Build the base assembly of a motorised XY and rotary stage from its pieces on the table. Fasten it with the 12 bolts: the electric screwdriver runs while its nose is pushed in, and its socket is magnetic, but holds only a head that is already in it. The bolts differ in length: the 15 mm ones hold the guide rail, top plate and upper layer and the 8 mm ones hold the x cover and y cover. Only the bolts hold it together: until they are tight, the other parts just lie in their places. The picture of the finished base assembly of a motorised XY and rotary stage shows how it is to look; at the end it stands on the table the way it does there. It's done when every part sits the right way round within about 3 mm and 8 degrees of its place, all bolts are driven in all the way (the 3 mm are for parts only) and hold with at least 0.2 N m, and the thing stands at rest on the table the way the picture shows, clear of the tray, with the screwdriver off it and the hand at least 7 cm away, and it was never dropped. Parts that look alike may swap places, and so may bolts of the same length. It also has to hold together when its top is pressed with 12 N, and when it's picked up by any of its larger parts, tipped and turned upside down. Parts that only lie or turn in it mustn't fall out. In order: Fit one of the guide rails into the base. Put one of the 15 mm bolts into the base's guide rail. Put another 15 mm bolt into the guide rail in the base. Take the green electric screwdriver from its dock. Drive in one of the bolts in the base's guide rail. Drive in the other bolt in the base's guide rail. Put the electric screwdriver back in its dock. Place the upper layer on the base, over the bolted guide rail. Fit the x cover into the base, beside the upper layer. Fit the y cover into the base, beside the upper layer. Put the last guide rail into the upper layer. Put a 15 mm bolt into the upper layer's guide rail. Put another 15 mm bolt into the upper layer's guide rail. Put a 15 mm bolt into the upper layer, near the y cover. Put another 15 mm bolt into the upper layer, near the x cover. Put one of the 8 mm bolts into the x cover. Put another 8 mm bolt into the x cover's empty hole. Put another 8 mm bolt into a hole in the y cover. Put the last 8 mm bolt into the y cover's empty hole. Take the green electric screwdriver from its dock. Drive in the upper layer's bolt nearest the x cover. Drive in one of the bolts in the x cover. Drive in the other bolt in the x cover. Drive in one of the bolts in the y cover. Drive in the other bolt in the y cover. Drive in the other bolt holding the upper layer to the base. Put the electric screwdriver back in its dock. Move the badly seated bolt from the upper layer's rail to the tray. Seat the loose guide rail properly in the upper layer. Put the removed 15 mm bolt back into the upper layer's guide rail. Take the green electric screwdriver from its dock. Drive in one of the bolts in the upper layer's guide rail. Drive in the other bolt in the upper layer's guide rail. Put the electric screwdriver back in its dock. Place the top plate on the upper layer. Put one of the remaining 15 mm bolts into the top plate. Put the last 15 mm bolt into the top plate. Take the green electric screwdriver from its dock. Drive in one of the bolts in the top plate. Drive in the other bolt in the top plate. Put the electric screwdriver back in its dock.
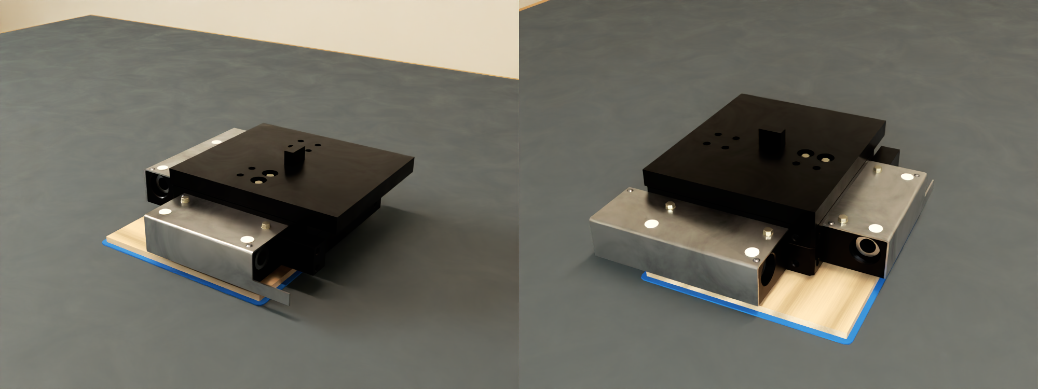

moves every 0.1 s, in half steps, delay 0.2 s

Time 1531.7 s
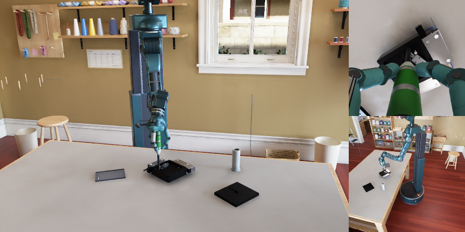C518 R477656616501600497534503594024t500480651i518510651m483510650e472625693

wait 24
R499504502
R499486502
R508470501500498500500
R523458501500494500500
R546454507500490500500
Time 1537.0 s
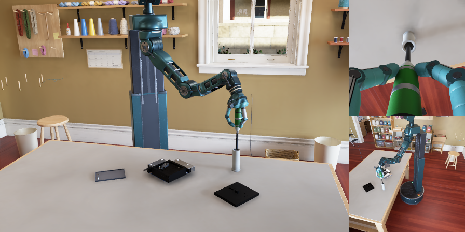C518 R575635631503600499453502588024t500479651i518510651m483510651e517601686

Ri472483480
Ri472483480
Ri472483480
Ri472483480
Ri472483480
R499500502i472483480
R499518502i472483480
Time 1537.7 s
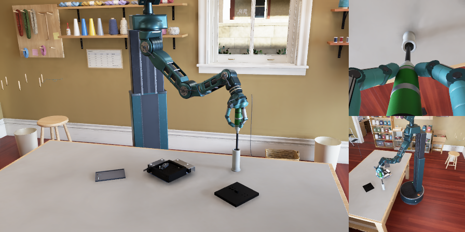C518 R575635630503600499453503588024t500479651i518510651m483510651e517601686

R497540501i472483480
R497562501i472483480
R497574501i472483480
R497578501i472483480
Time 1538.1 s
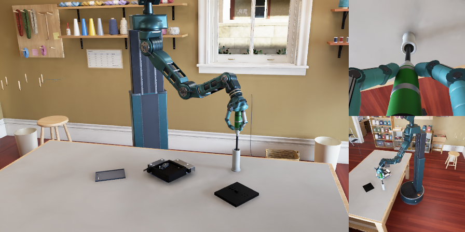C518 R575640631503600499453502588024t500479651i518510651m483510651e517603686

R497576501i472483480
R500560500i472483480
R500544500i472483480
R500530500i472483480
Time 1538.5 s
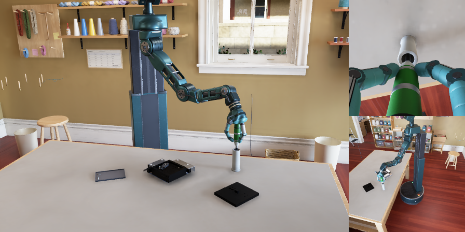C518 R575656631503600499453502588024t500479651i518510651m483510651e514606688

R499522502i472483480
R499512502i472483480
Ri472483480
Ri472483480
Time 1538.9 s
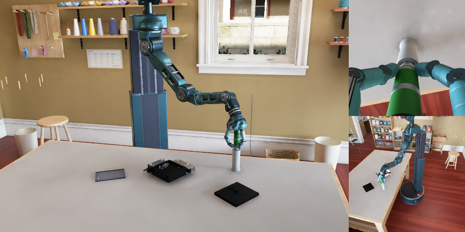C518 R575663631503600499453502588024t500479651i518510651m483510651e514607689

Ri472483480
Ri472483480
Rt500514494i482489490m518490490
R500500500t500502499i497498499m503498499
Rt500499500i501500500m499500500
Rt500499500i501500500m499501500
Rt500499499i501501499m499501499
Rt500498499i501501499m498501499
Rt500492500i507504500m493504500
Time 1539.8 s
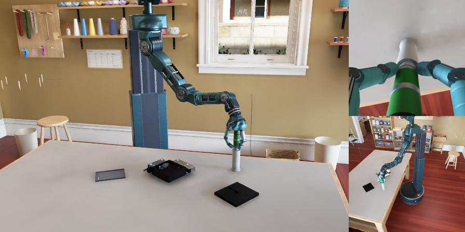C518 R575663631503600499453503588030t500477651i521512652m481511651e513607689

Rt500486501i513507501m488507501
Rt500486501i512507501m487507501
Rt500491501m491505501
Rm495503501
hold
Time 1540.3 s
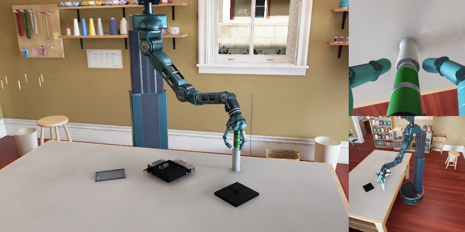C518 R575663631503600499453503588054t500464652i531518652m470517651e513607689

hold
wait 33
R500492500
R499474502
R499452502
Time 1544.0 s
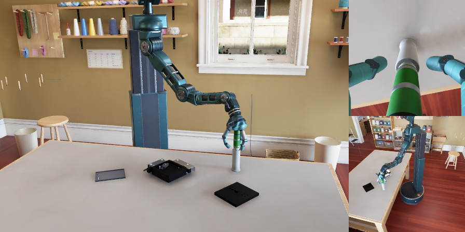C518 R575663631503600499453503588062t500460652i534520652m466520652e513607689

R497434501
R498418499
R496410499
R498408499
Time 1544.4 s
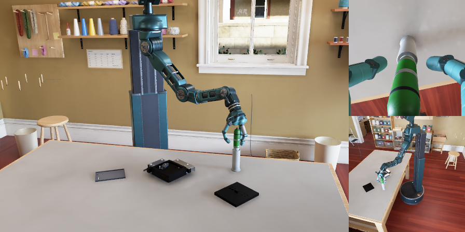C518 R575654631503600499453503588062t500460652i534520652m466520652e514607689

R497416501
R499430502
R497450501
R497470501
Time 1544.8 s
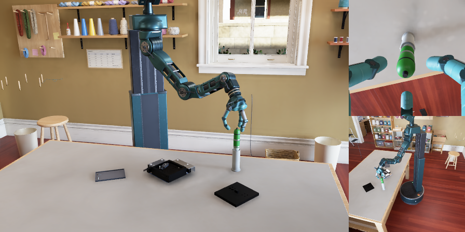C518 R574636631504600498453503588063t500460652i534520652m466520652e516603686

hold
hold
hold
hold
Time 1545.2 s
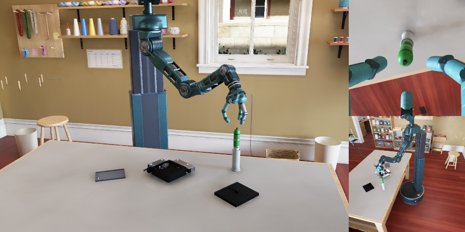C518 R574629631503600499453503588063t500460652i534520652m466520652e518601685

Rt500499500
Rt500494502i505503502m495503502
Rt500481504i517510504m483510504
Rt500467502i529517502m472516502
Rt500466498i532518498m469518498
Rt500476496i523513496m477513496
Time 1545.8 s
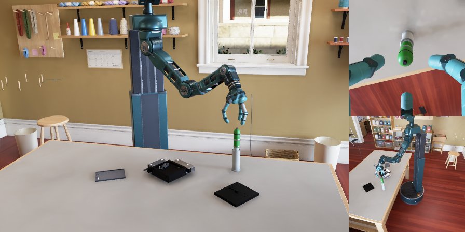C518 R574629631503600499453503588077t500452655i540523654m459523655e518601685

Ri512507497
Rt500495499
hold
hold
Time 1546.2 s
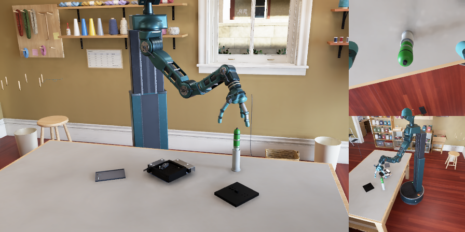C518 R574629631503600499453503588148t500418653i572541653m429541653e518601685

hold
hold
Rt500501500i499500500m501500500
R490502499500506500500t500507500i494497500m505497500
R473506497500512500500t500510500i492496500m507496500
